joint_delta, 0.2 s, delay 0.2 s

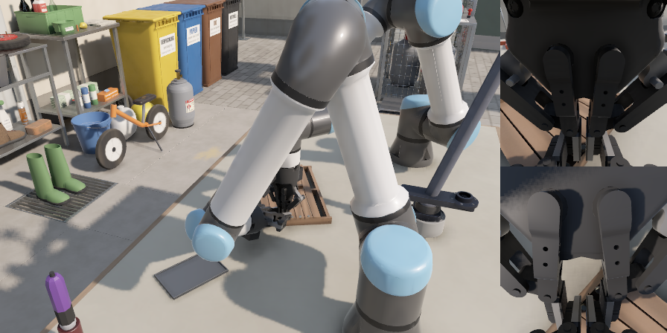R joints 49 29 100 129 90 -16, 358 132 812, 1 0 -100, 91 -42 0, 4. L joints -10 20 133 96 39 27, 364 147 808, -38 -86 -34, -92 40 0, 30. Camera 72 1046 1454, 34 -82 -47, -93 -38 -2

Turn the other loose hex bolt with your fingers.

R500518510523500498496 L501501500501499501470
